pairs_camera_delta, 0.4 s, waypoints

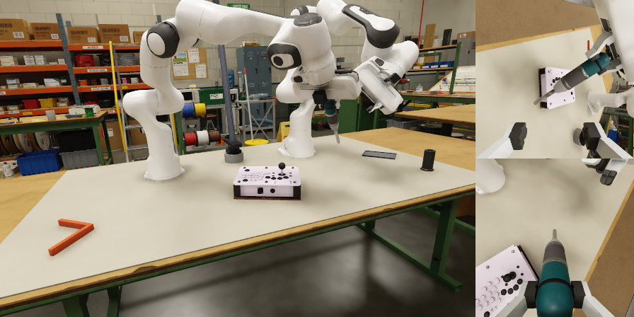R 295 -174 853, 42 64 64, 75 15 -65, 33. L 438 -199 917, -69 71 -17, -71 -70 -4, 59. Camera 1172, -5 -96 -29

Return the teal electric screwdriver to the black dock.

R: position x=+0 y=-1 z=+0 rotation rx=+0.1 ry=+0.0 rz=-0.1 grip=-33 | L: position x=-39 y=-3 z=-3 rotation rx=-16.5 ry=+14.5 rz=-13.0 grip=-3
